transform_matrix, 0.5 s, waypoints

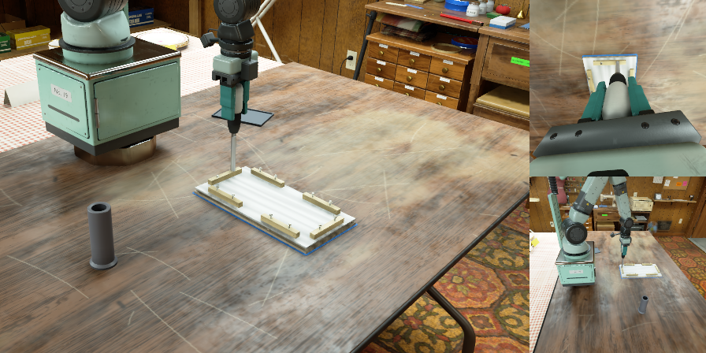R 309 83 168, 0 0 -100, -12 99 0, 35. Camera 1155 -823 655, -57 68 -46, 75 66 5
matrix: -0.993 -0.119 -0.001 0.309 -0.119 0.993 -0.001 0.083 0.001 -0.001 -1.000 0.168; gripper: 0.035

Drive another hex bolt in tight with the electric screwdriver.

matrix: -0.993 -0.119 0.003 0.308 -0.119 0.993 0.002 0.083 -0.003 0.002 -1.000 0.165; gripper: 0.025
